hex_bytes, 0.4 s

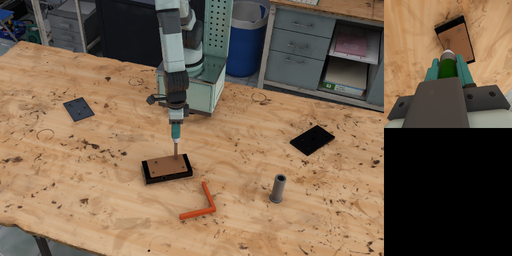R -35 976 1093, -1 100 0, 5 0 -100, 33. Camera 1161, 2 66 75, 100 -3 0

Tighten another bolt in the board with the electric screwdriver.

7FA7FA810800800800FFD
